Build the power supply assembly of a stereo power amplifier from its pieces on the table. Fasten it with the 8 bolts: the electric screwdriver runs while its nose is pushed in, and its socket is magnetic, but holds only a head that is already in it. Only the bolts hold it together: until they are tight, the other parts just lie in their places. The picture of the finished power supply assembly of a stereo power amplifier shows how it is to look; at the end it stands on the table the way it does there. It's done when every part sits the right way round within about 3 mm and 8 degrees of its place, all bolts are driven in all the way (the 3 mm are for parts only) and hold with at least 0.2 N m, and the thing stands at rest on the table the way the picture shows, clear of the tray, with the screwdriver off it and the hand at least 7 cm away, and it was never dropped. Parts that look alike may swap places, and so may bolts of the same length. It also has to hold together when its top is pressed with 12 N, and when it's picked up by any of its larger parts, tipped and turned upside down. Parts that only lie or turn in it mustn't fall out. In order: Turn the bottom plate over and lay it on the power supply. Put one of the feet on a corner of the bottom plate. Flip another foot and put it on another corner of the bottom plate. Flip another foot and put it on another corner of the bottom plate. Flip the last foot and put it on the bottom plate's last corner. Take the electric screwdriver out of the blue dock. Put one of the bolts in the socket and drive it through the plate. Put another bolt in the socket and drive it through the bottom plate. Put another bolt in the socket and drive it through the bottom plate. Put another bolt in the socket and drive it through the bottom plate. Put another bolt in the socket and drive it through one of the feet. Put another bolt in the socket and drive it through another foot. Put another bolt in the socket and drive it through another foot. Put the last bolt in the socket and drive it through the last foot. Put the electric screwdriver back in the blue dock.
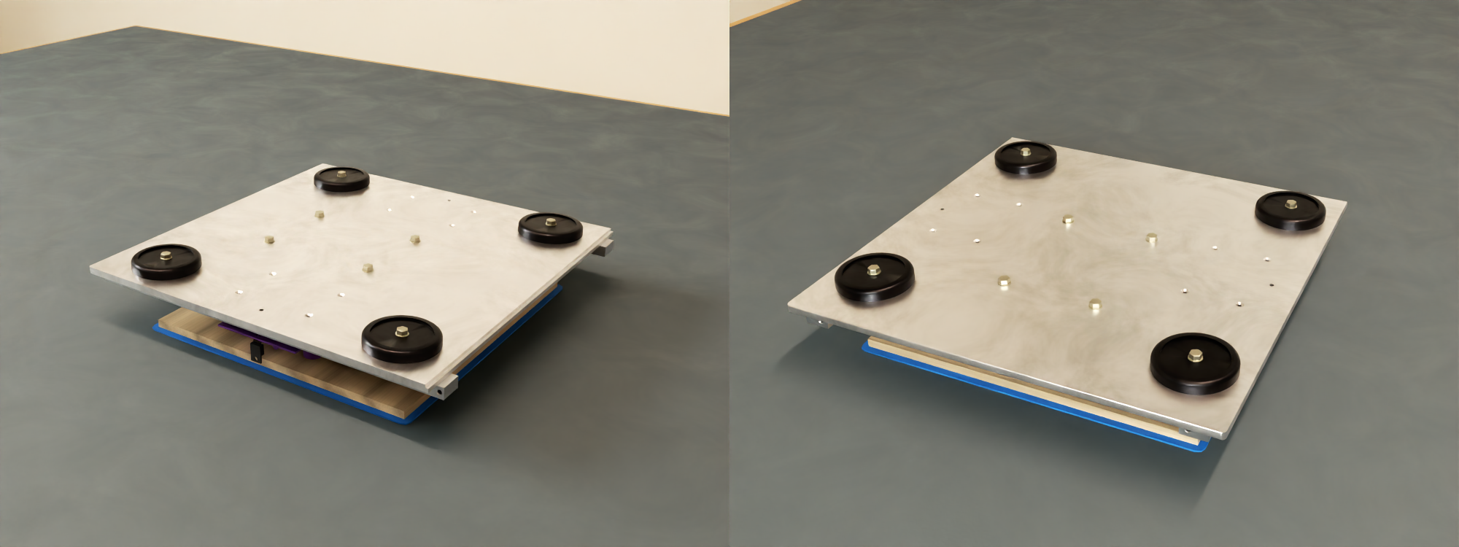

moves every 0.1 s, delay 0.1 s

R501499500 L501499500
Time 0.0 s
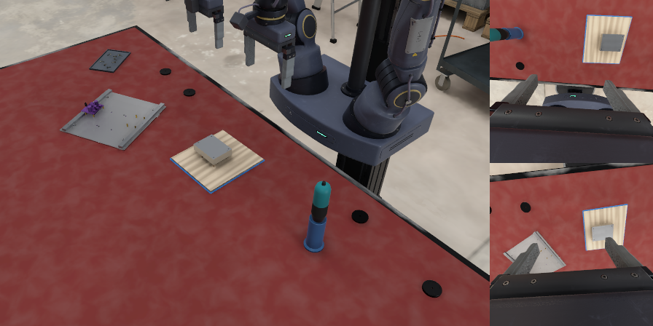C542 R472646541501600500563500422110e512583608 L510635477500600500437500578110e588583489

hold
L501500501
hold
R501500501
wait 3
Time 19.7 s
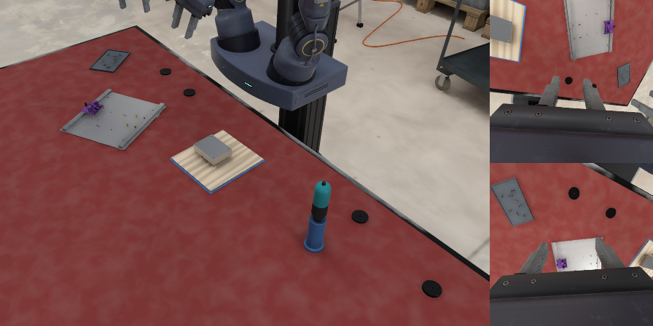C542 R412653601505600499593495463078e451585668 L455643543464592513424463554038e552582557

R484517482498483499500 L505520496509491511500
R483517480498482499500 L505521497509491512500
R483517480498483500500 L505521498510492511500
R483519480498483500500 L504521498510492511500
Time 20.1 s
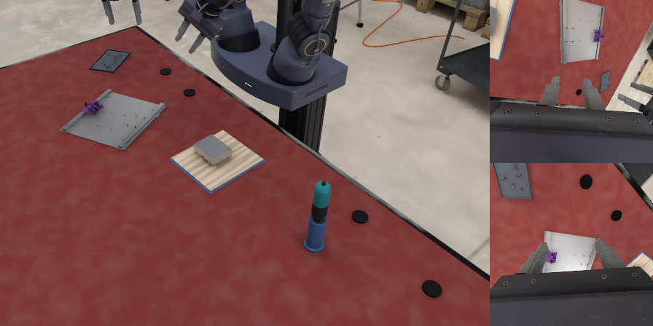C542 R405661593507600498599493489078e442589660 L457652541446582518426444537038e559582558

R483522478498482500500 L504522498510492511500
R483523477498482500500 L505523499511492511500
R484522477498482500500 L506524500512493510500
R485521477498483500500 L507523502512494510500
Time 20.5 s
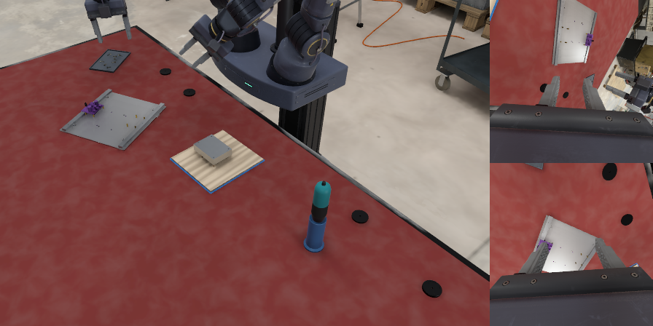C542 R397671583508600497598492517078e433596650 L459662541431569523433428518038e560583557

R486522477497483499500 L507523504512494511500
R485523478497482499500 L506524505513494511500
R485523480497483500500 L505524505513495510500
R486522481497483500500 L506524505512495510500
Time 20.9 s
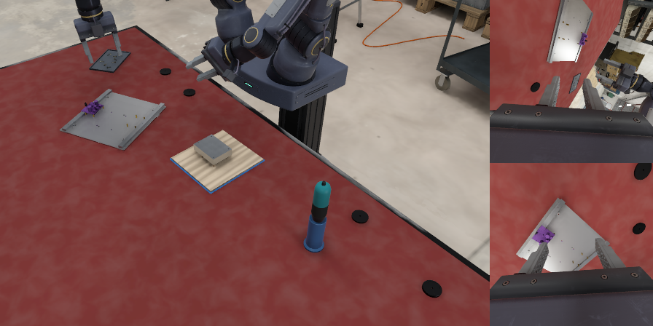C542 R390680573511599496590492543078e424606640 L461673542419552528445417497038e554584552

R486522482497482500500 L507523505513495510500
R488521482497482501500 L506522505513496510500
R489520483497483501500 L505521505513497510500
R489520485497483500500 L505520506514497510500
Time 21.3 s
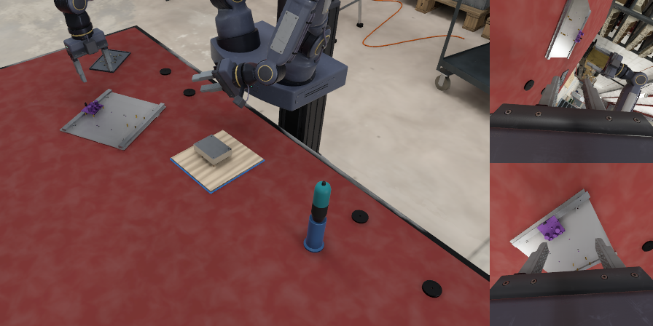C542 R384691564512599495575494566078e419617632 L464684543411534530459412476038e543591537

R490520487497483500500 L504520506514497510500
R493519489497483500500 L502519506514498510500
R495517492497484500500 L501516505513499510500
R497514494497486500500 L500512504511499508500
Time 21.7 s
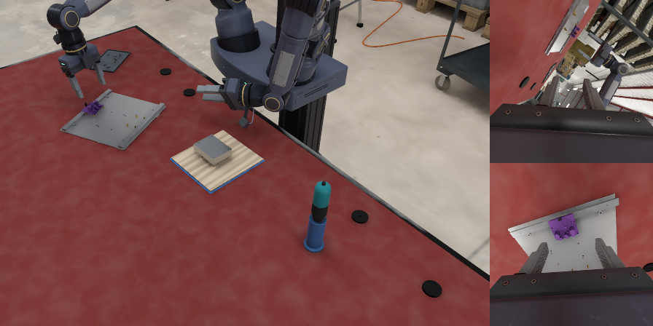C542 R379699558514599495555497583078e416628625 L465693545406513531473414456038e534608519

R498512496498488500500 L499510504509500506500
R500511497499493500500 L499509503505500504500
R501508498499497500500 L499507502502500502500
R501503500 L500503501501500500500
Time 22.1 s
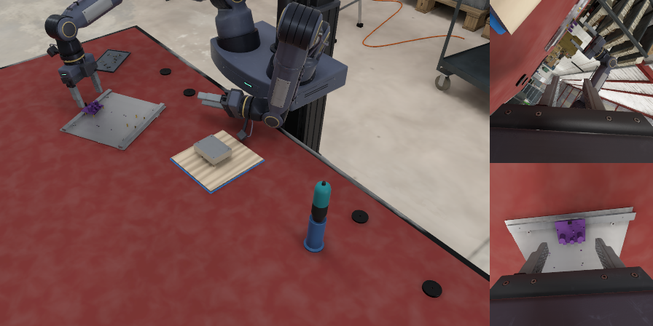C542 R378706556516599494540499592078e414634622 L465698547405500531482419445038e531623510

hold
hold
L500500501
hold
hold
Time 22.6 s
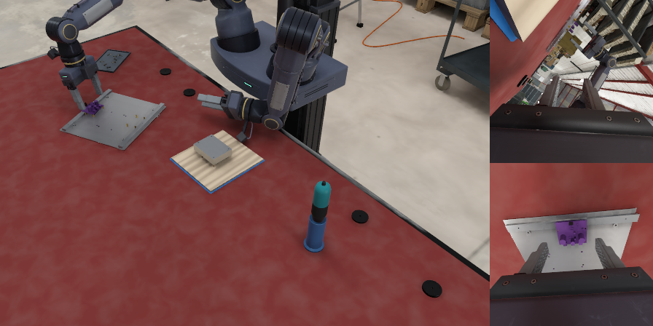C542 R378707555516599494539499592078e414634622 L464699547405500531482419444038e530624509

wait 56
R500500501
R501503501
R503508501500500501500
R504512501
R504513501
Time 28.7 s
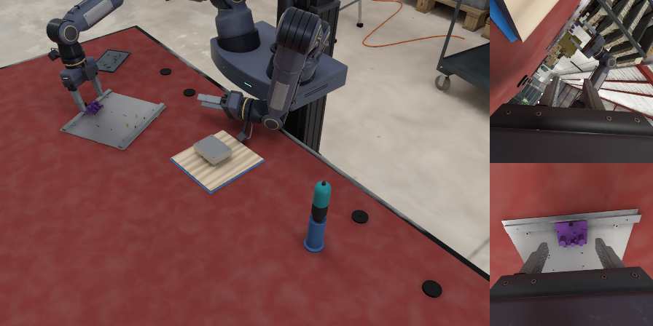C542 R379708555515599494539500592078e414635622 L464699547405500531482419444038e530624509

R504512501
R503511500
R502508500
hold
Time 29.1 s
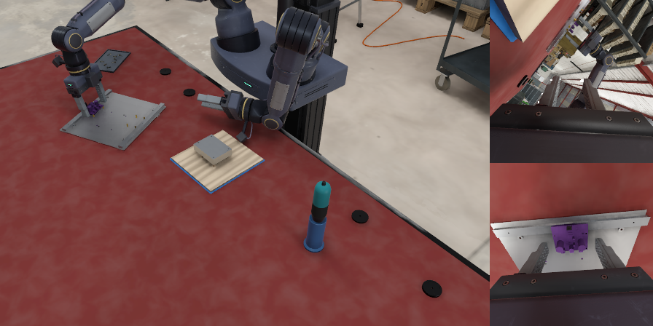C542 R380714555515599494539500592078e414636622 L464699547405500531482419444038e530624509

hold
R500498501500500500460
R500499501500500500460
R501499501500500500460
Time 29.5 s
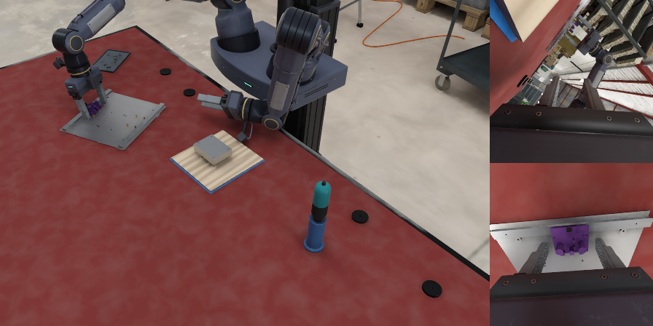C542 R380715555515599494539500592078e413636622 L464699547405500531482419444038e530624509

R501499501499500500460
R500499501499500500460
R500499501499500500490
R500499501500500500490
R501496501500500502490
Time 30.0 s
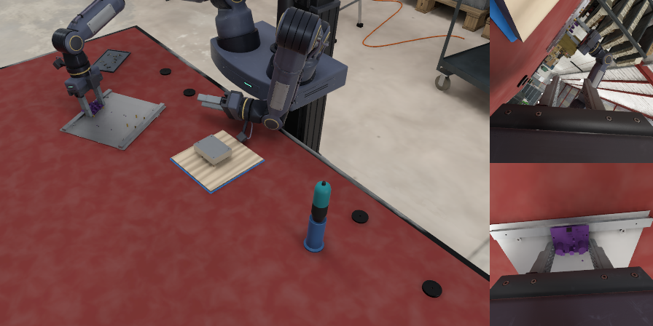C542 R380715555515599494539499592055e413637622 L464699547405500531482419444038e530624509

R501491501501501505500
R504486504503503507500
R507482509503507508500
R510482516503512507500
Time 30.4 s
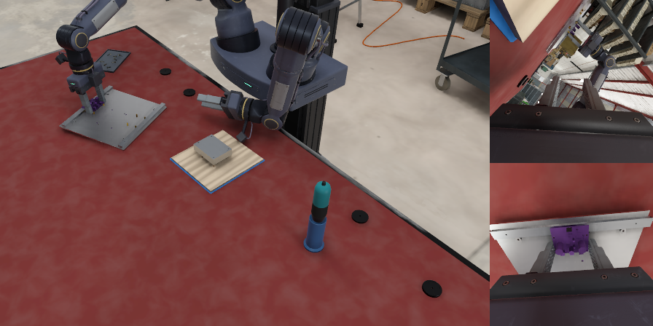C542 R381712556507600497542500591055e415632623 L464699547405500531482419444038e530624509

R514484520503515506500
R518486521503516504500
R520487521503517504500
R522487519503517503500
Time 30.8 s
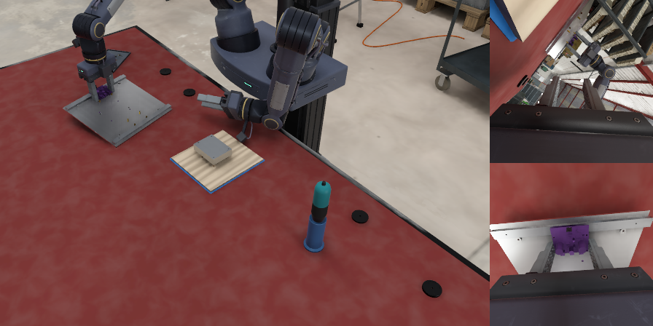C542 R387706565497600503562500579055e420618628 L464699547405500531482419444038e530624509

R522488516503517503500
R523489514503517503500
R523490513504516503500
R525489511504517503500e512488500
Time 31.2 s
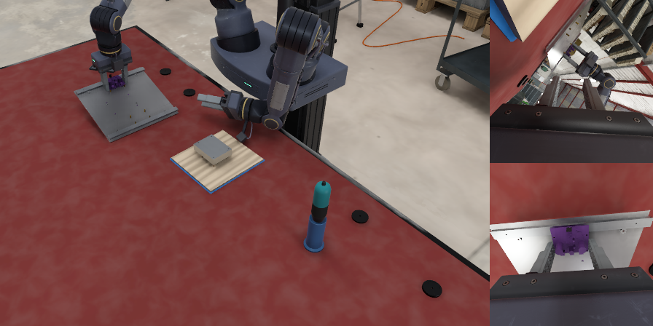C542 R396702572492599510580500560055e427608630 L464699547405500531482419444038e530624509

R526489510504517503500
R526489509505517502500
R526489508505517502500
R526489506505517502500
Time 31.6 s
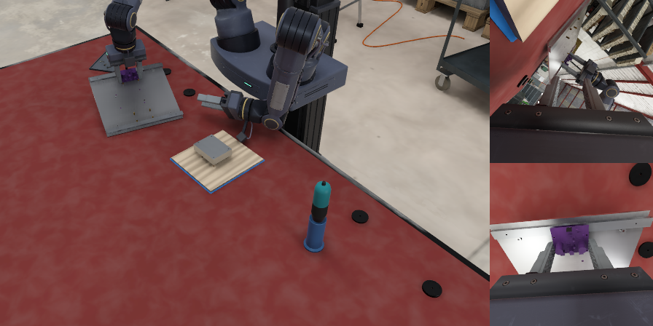C542 R407698576492598520593500538055e433603630 L464699547405500531482419444038e530624509

R526489502505516501500
R525489499505516501500
R525489497505517501500
R525489495505517500500
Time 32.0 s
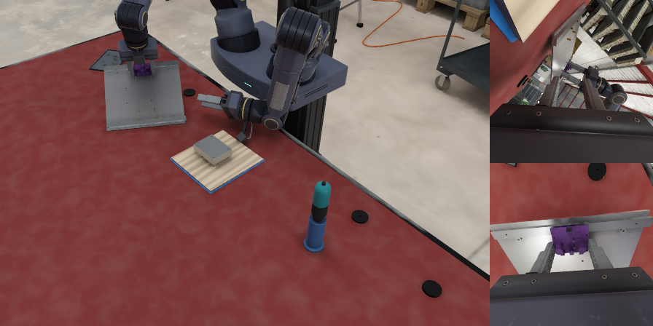C542 R418694577496595531599500514055e438600626 L464699547405500531482419444038e530624509

R524490494505517500500
R523489494505517500500
R522489494505516499500
R519490493504515499500
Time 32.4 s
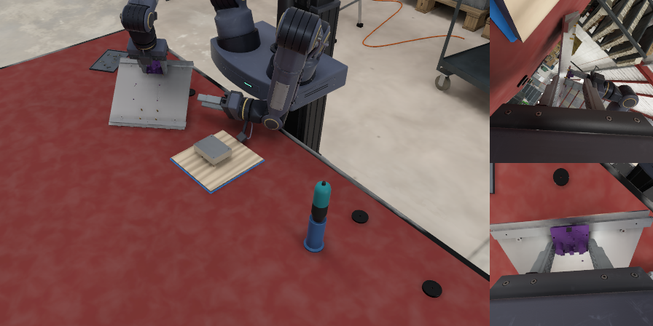C542 R429690575505592539599500488055e442601621 L464699547405500531482419444038e530624509

R517491493504513499500
R512493494503510499500
R508495495501507499500
R505496498
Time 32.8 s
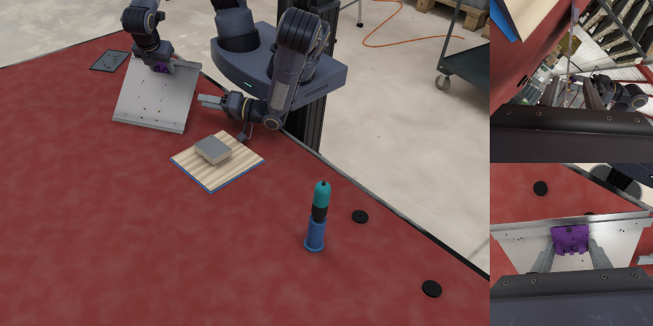C542 R435688571513589543595500470055e444603616 L464699547405500531482419444038e530624509

R502497500500501500500
hold
R500498501499500500500
hold
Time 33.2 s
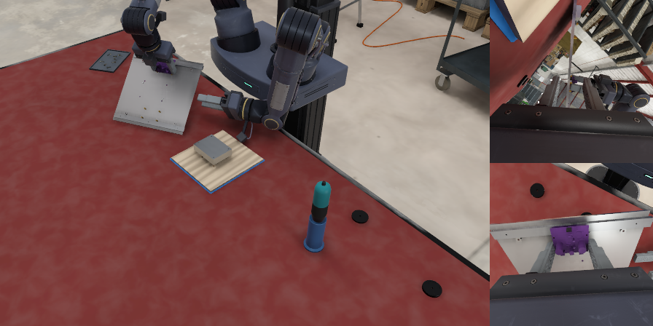C542 R436688571515589544595500468055e444604615 L464699547405500531482419444038e530624509

hold
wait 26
L498499502
L492499504
L485500506
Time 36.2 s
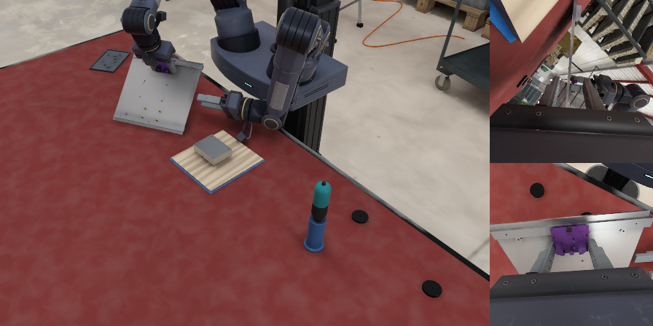C542 R436688571515589543595500468055e444603615 L464699547405500531482419444038e530624509

L479500509
L475500511
L474500512
L474500511e479504505
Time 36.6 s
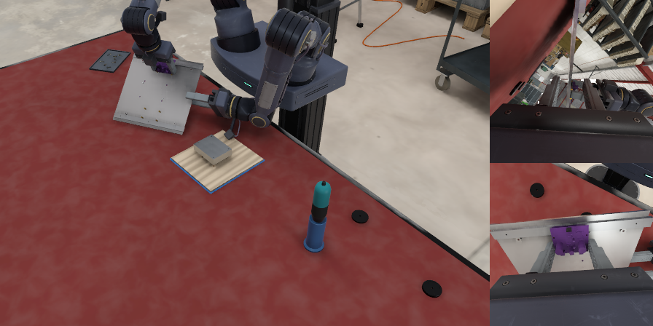C542 R436688571515589543595500468055e444603615 L454699550405500531482419444038e524625510

L475500510
L477501509
L481501508
L487499506
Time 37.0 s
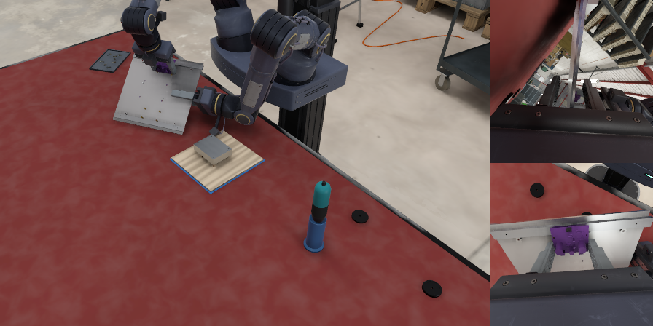C542 R436688571515589543595500468055e444603615 L443700554405500532482419444038e516627512

L494499503
hold
hold
L501499501500500500462
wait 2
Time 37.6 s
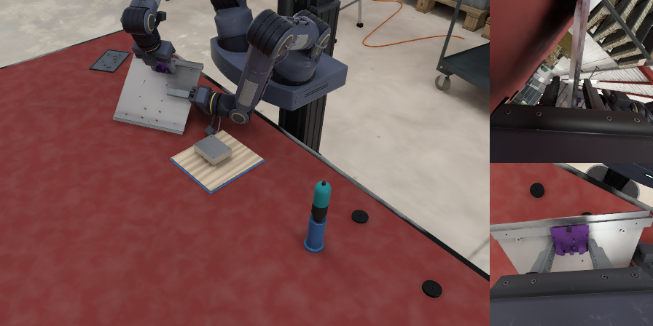C542 R436688571515589543595500468055e444603615 L441700555405500531482419444038e514628513

hold
hold
hold
R500499501
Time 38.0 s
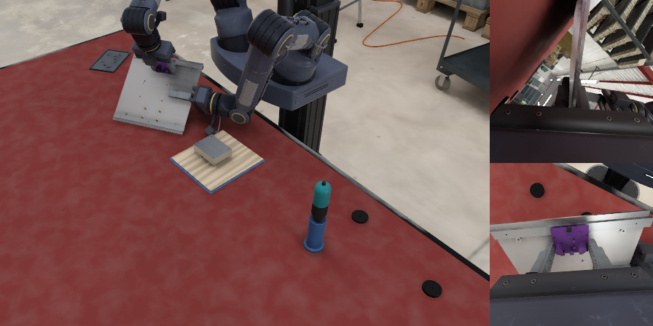C542 R436688571515589543595500468055e444603615 L441700555405500531482419444004e514628513

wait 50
R500499501500500500523
hold
hold
hold
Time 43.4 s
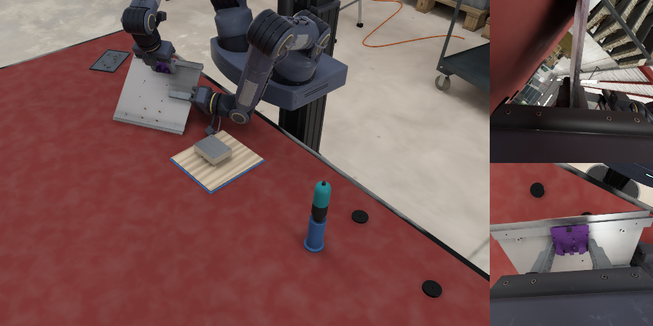C542 R436688571514589543595500469055e444603615 L441700555405500531482419444004e514628513

hold
R501500501
R501499500
R500494498
